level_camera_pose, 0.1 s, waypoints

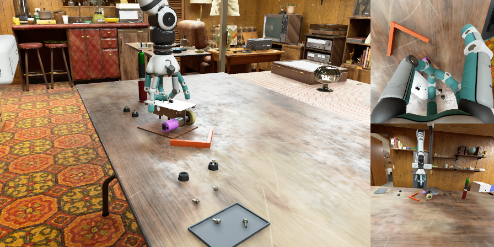R -69 291 1002, -1 100 0, -80 -1 60, 0, tips 0 -6 132, 89 -29 145, 5 7 132, -6 7 133, -89 -29 145. Base. Camera 437, 0 35 94, 100 0 0
R483573500499600500420499560000t500500500i500500500m500500500r500500500l500500500 B500500500

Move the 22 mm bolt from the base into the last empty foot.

R488573483499600499424500565000t500514487m489488485r509489490
